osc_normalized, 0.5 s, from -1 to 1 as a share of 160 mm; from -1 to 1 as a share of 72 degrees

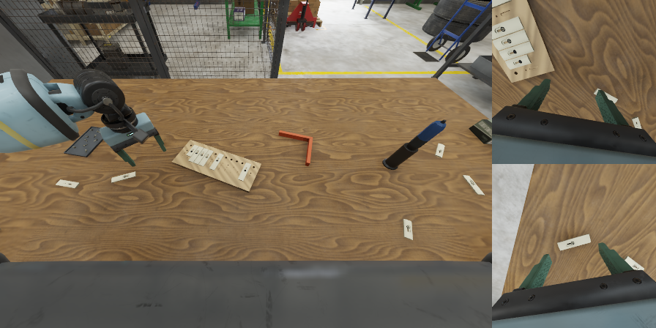R 289 -770 816, 3 3 -100, 76 65 4, 88. L 522 306 845, 0 2 -100, -62 79 2, 86. Base. Head 0 55. Camera 203 0 1247, 57 0 -82, 0 -100 0

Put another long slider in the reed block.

[0.000, 0.000, 0.000, 0.000, 0.000, 0.000, -0.60, -0.159, 0.589, -0.079, 0.011, 0.010, -0.231, -0.61, 0.000, 0.000, 0.000, 0.000, 0.000]
